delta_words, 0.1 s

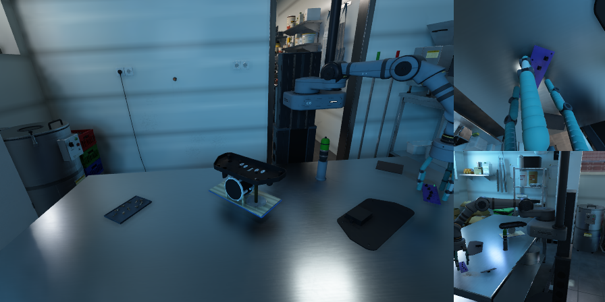R 780 493 720, 0 100 0, -92 0 -40, 78. Base. Camera 512, -2 37 93, 100 5 0

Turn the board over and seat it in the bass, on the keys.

R down 5 away 1
